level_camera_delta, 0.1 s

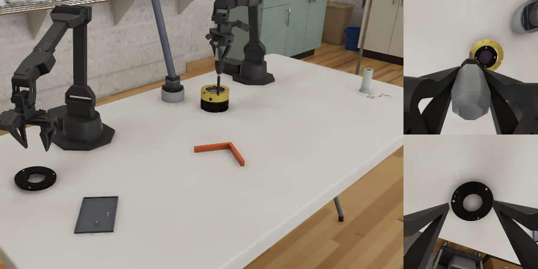R -471 603 1100, 0 100 0, 97 0 -25, 66. L 78 481 1599, -1 100 -3, -36 2 93, 33. Camera 703, 1 45 89, 100 -2 0

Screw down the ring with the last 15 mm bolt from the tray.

R500500500 L500500500500500500496
